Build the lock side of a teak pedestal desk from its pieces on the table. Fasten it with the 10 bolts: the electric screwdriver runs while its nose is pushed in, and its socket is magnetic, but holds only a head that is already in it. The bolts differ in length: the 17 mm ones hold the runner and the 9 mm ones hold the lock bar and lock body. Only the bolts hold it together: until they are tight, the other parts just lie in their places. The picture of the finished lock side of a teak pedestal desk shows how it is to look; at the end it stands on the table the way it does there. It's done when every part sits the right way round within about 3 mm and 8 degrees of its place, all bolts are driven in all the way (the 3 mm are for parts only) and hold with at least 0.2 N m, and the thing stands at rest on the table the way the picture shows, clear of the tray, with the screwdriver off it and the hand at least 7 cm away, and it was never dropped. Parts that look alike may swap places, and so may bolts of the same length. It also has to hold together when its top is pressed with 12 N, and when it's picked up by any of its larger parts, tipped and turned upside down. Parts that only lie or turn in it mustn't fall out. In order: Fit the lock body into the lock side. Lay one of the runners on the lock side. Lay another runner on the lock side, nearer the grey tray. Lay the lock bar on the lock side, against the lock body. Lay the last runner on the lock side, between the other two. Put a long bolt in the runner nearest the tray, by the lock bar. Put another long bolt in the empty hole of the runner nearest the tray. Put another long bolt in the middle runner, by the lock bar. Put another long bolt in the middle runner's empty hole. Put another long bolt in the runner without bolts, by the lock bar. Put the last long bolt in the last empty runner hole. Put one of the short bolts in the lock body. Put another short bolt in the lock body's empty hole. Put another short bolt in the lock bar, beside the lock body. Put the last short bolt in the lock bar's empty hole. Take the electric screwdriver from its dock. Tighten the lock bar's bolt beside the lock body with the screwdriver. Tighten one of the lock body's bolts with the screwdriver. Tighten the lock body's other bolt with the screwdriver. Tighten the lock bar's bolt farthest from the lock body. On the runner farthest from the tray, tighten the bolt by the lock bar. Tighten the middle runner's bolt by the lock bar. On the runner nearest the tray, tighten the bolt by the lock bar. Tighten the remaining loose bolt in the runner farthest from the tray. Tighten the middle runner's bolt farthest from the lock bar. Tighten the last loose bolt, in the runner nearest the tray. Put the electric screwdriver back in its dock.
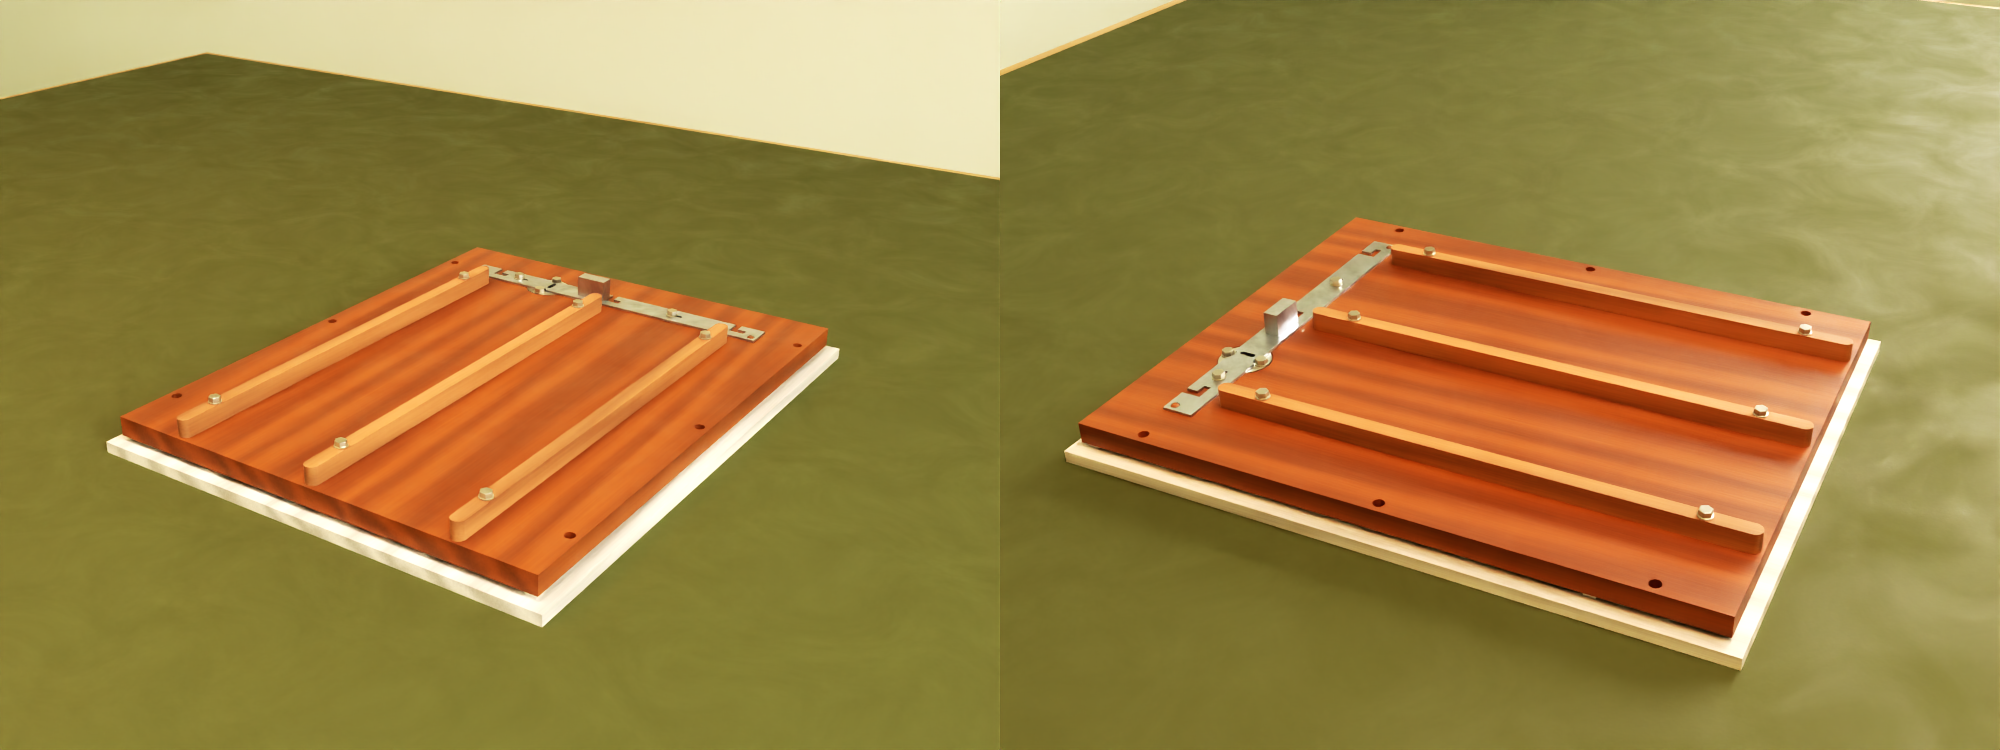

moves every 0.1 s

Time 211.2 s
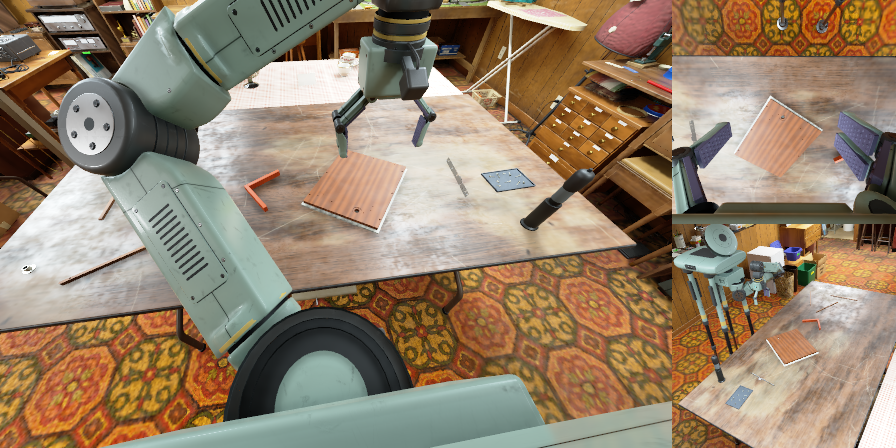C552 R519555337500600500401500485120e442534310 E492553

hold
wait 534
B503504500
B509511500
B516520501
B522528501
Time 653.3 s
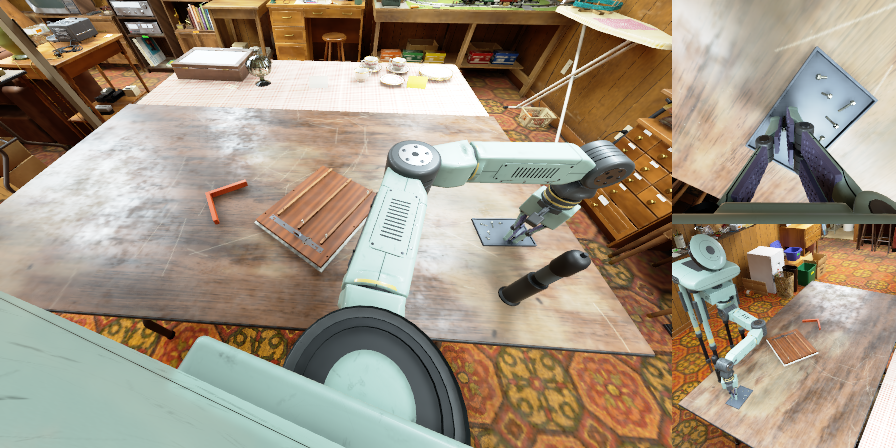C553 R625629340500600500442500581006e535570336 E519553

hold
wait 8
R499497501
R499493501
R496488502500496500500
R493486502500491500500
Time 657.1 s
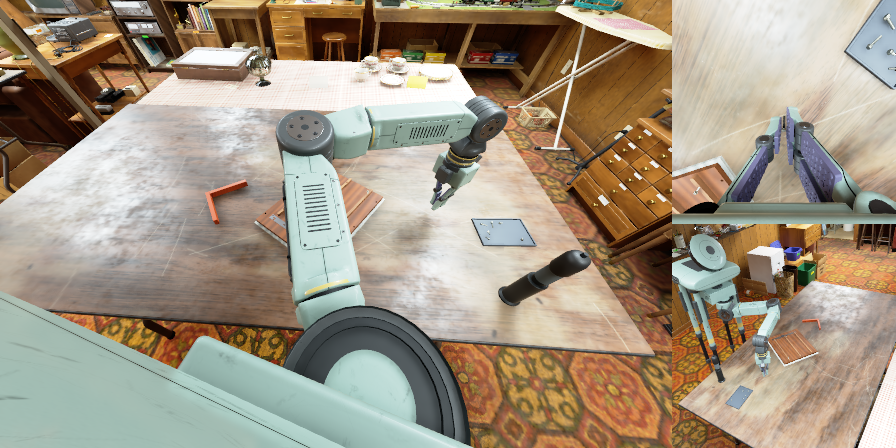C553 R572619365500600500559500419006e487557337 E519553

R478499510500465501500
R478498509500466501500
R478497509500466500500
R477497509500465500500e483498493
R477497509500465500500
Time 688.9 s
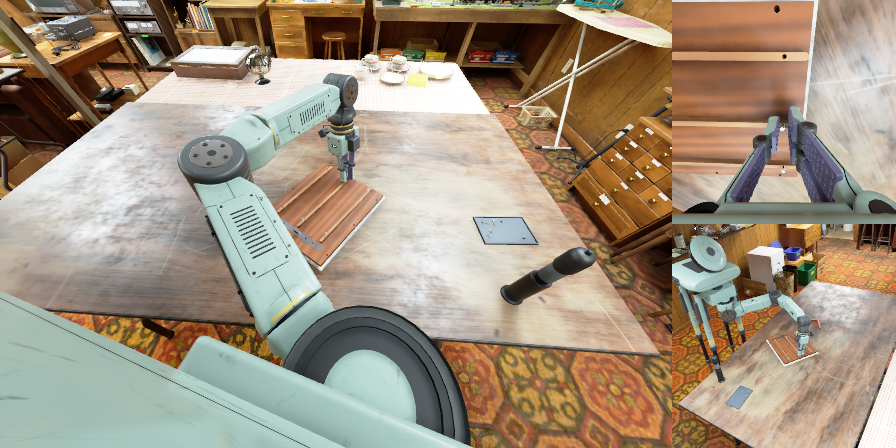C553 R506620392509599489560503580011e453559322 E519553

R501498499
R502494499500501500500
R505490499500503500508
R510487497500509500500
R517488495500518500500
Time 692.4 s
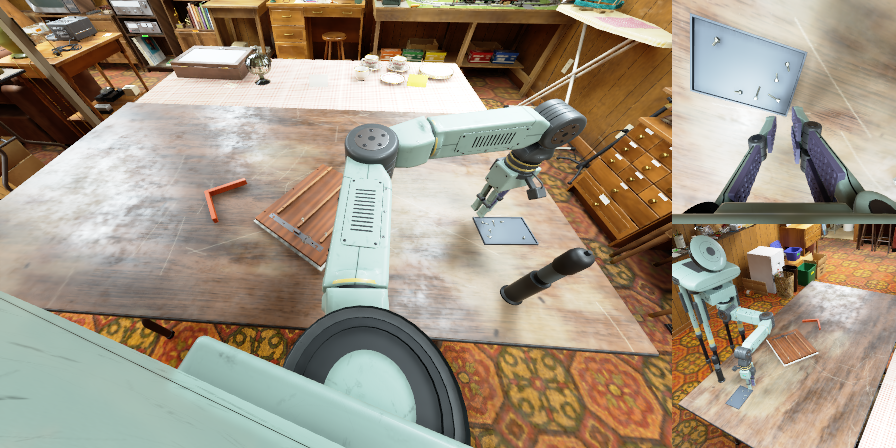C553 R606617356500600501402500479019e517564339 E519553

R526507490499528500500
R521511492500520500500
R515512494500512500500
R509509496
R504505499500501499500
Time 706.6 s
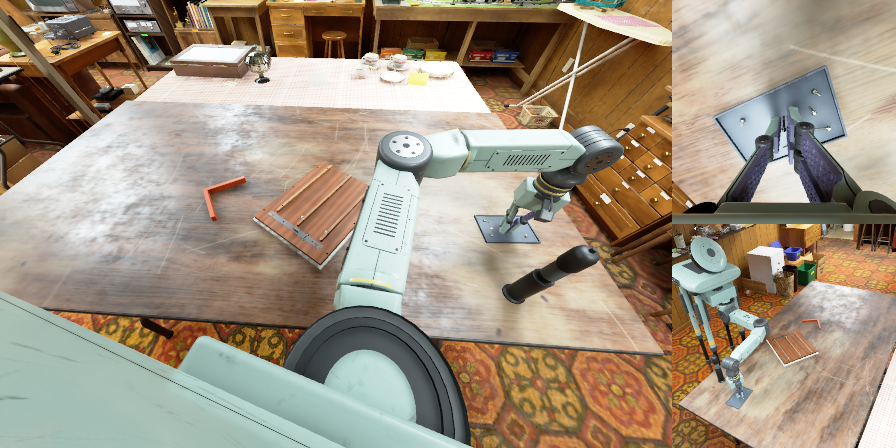C553 R620624345501600500409501541007e530566337 E519553

hold
R500500500500500500497
hold
hold
hold
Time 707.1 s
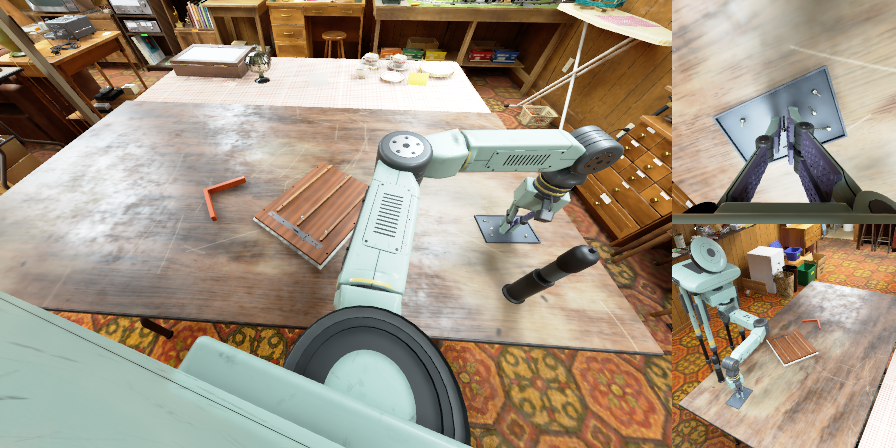C553 R620624345501600500409501541006e530566337 E519553

hold
hold
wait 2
R500498500
R500494500
R498490501500498500500
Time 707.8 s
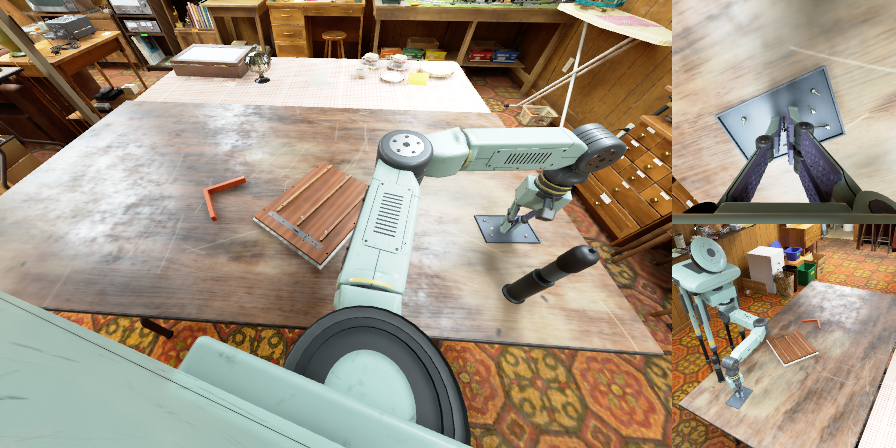C553 R620623345501600500409501541006e530565337 E519553

R495487502500493500500
R491488504500485500500
R486492505500476500500
R483496506500470500500
R481497508500467500500
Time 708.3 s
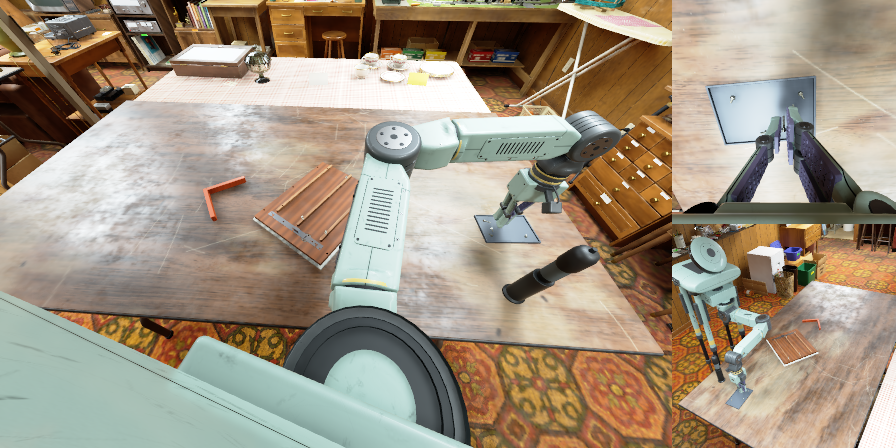C553 R613618348501600500400501503006e524562338 E519553

R480498508499466501500
R479499509499465501500
R479499509500465500500
R480498509500466500500
R480498509500466500500
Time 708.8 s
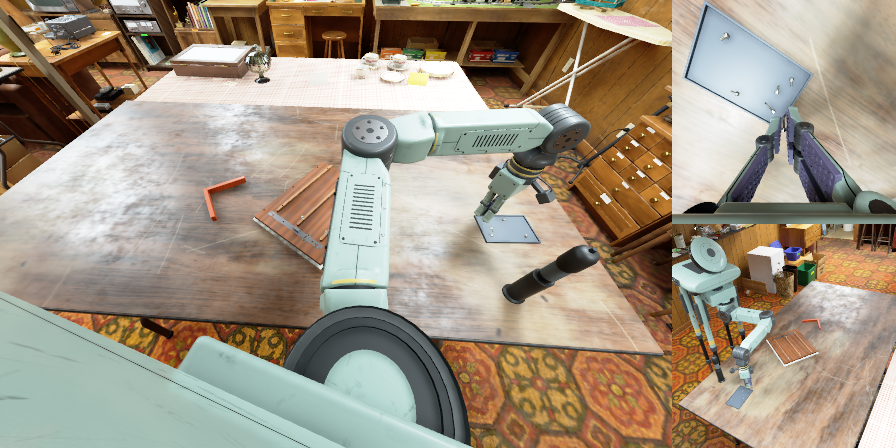C553 R603617352500600500418500443006e514560339 E519553

R479498510500465500500
R479499510500465501500
R480498509500465501500
R480498509500465500500
R478498510500465500500
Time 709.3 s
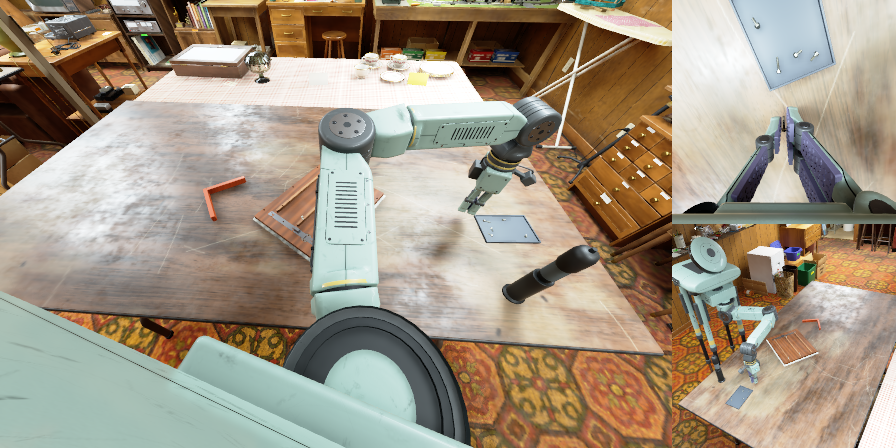C553 R591616358500600500469500405006e504557339 E519553

R478498510500465500500
R479498510500466500500
R478498511500465500500
R477498511500465500500
R477498510499465500500
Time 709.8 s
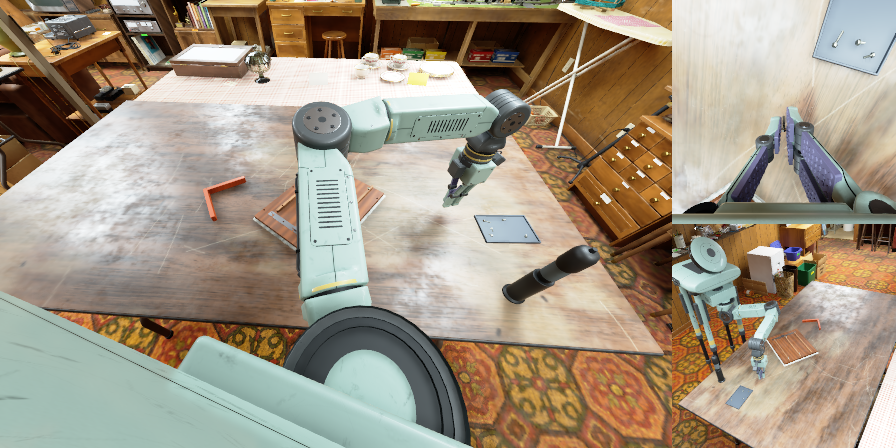C553 R580615363500600500531500405006e494554337 E519553

R477498510500465500500
R477498510500465500500e482497496
R477498510500465500500
R477498510500465500500
R476498509500465501500
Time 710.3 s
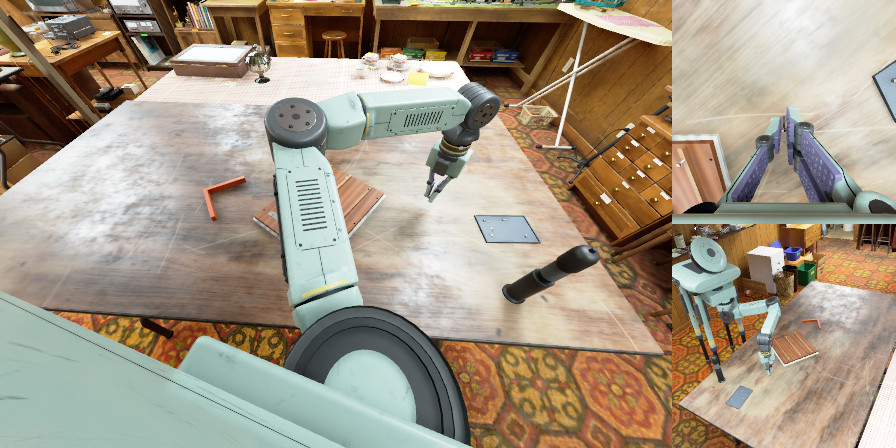C553 R567614368500600500582500443006e484551335 E519553

R476498508500465501500
R476498508500465500500
R477498508500465500500
R476499509500465500500
R476500509500466500500
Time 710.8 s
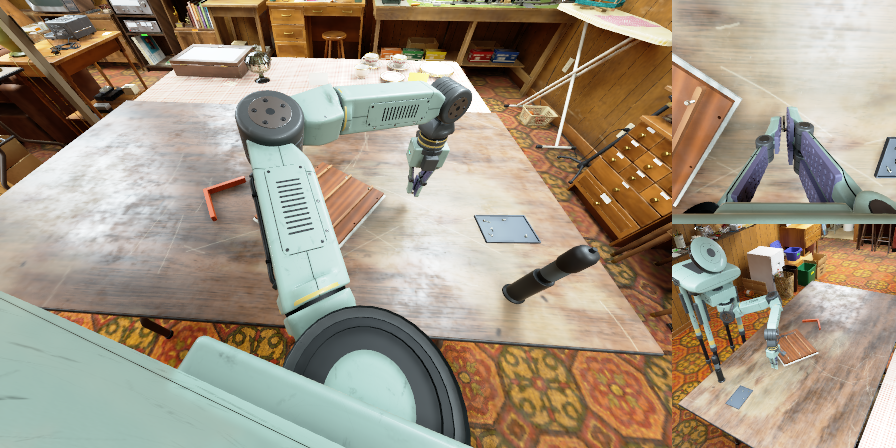C553 R554614372500600500600500504006e475547331 E519553

R476499508500466500500
R476498507500466500500
R476497507500465500500
R477498507500466500500e486495492
R478499507500468500500e485507495
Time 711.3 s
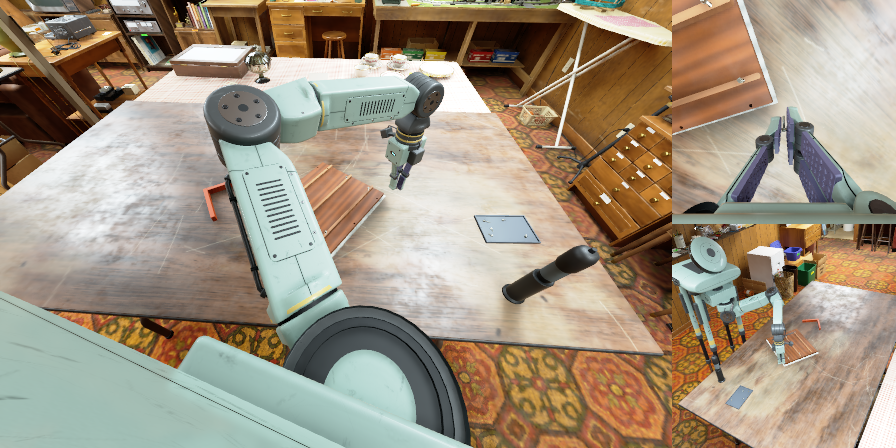C553 R541613376500600500578500562006e467544326 E519553

R479503506500472500500
R482509506500481500500e488509497
R486511505500490501500
R490512503
R494509502500499500500
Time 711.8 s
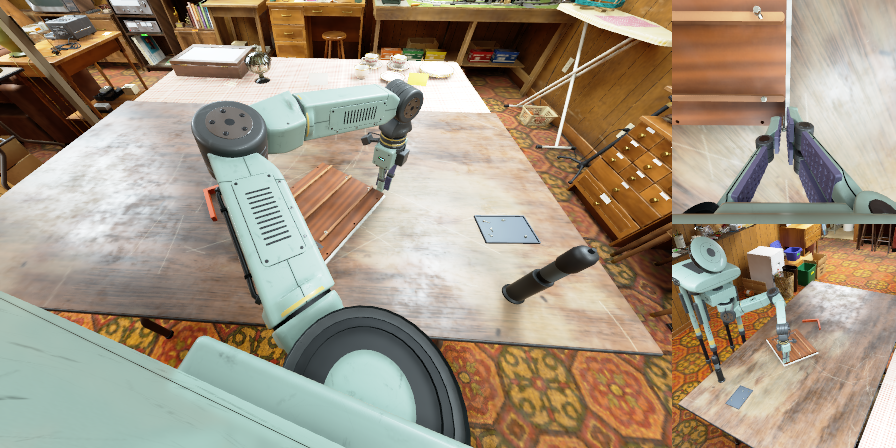C553 R533618378500600500560501580006e462548325 E519553

R498504501
hold
hold
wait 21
R500501500500499500500
R500503500500497500500
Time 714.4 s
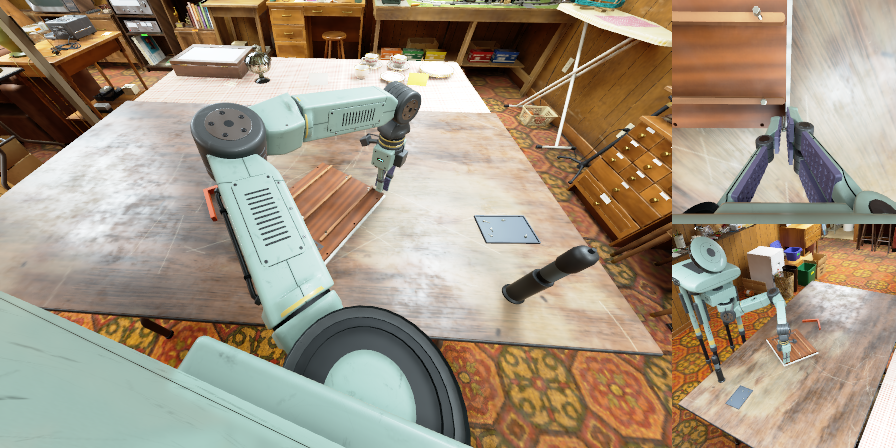C553 R533618378500600500560500580006e461548325 E519553

R500505500500497500500
R500505500
R500504500
hold
hold
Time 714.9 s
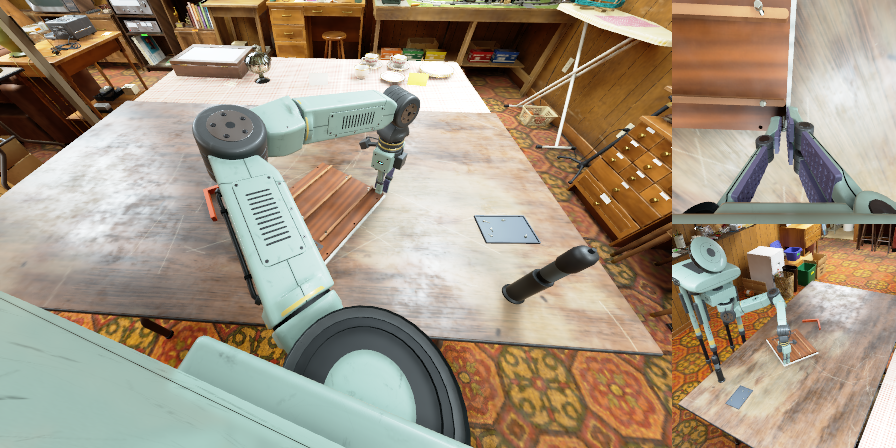C553 R533620378500600500558500582006e461549325 E519553

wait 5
R499501499
R499503499
R500503500
hold
R500502500
R500502500
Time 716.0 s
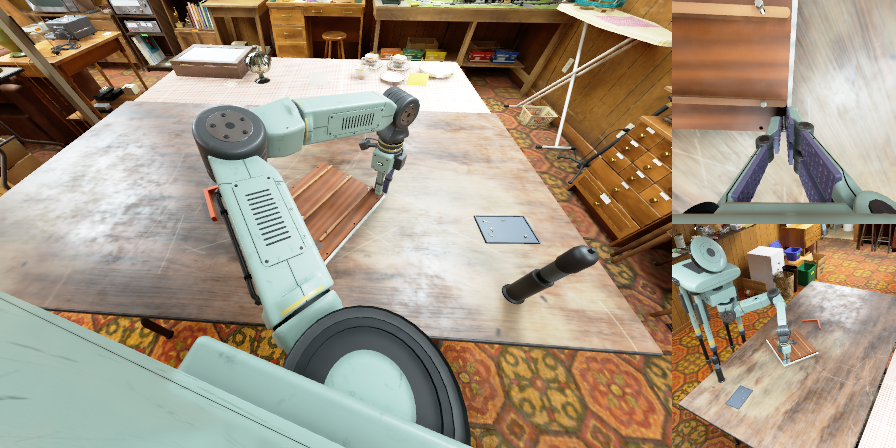C553 R533621378500600500558500582006e461549325 E519553

hold
R500501500
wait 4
Re503493499
hold
hold
hold
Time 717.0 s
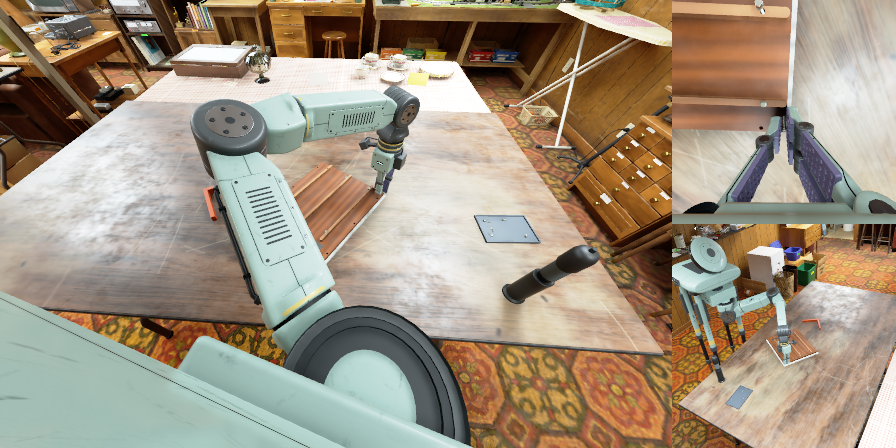C553 R533620378500600500558500582006e462547324 E519553

R500501500500499500506
hold
R500501500500500500500
hold
R500501500501500501500
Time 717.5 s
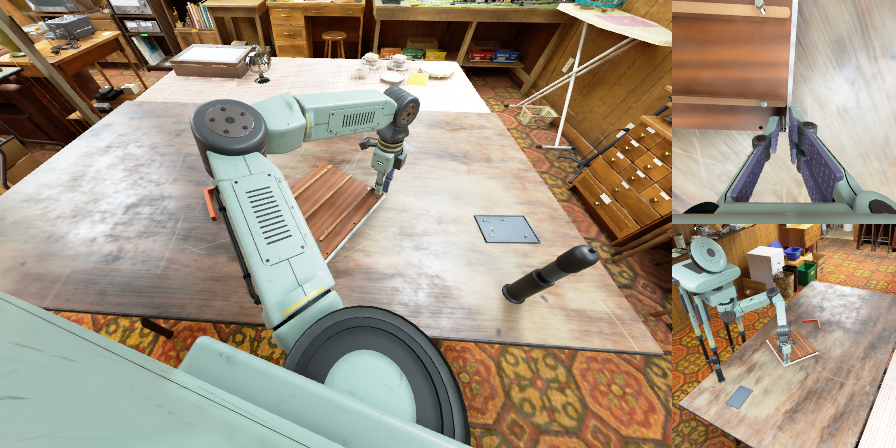C553 R533620378500600500557500582012e462547324 E519553

R501500500503500504500
R501499499505500508500e509492502
R501498499508500511500e511495504
R501498499509500513500e513499507
R502498499510501514500e516502509
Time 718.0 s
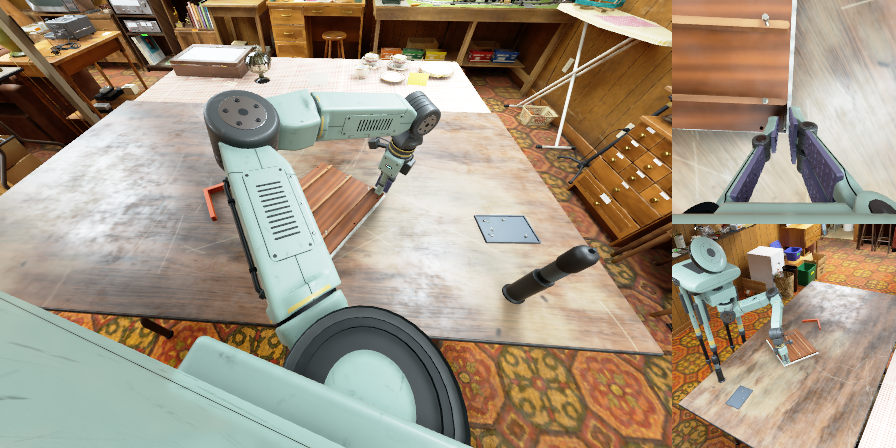C553 R534620378485598510557500582012e466545326 E519553

R502499498510501515500e518500508
R503500498511501515500
R503500498511500515500
R502500499510500514500
R502500499510501514500
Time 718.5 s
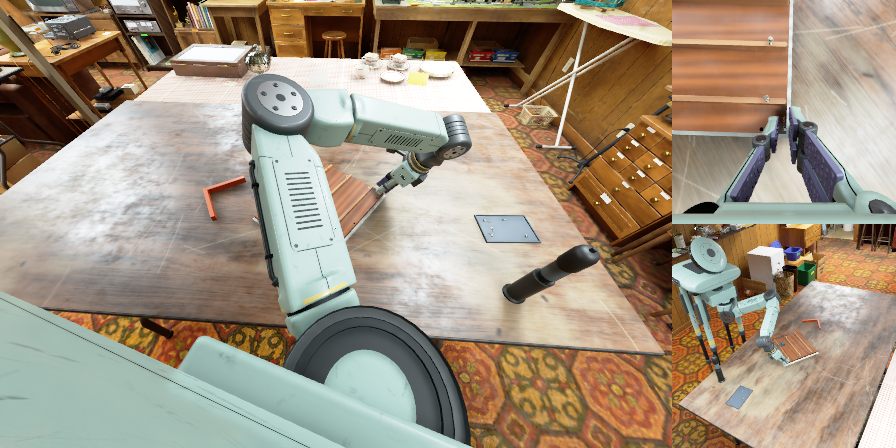C553 R535619377458586530558500581012e478542330 E519553

R502500499511501514500
R502499498511501515500
R502500499511500515500
R502501499511500514500
R502502499511500514500
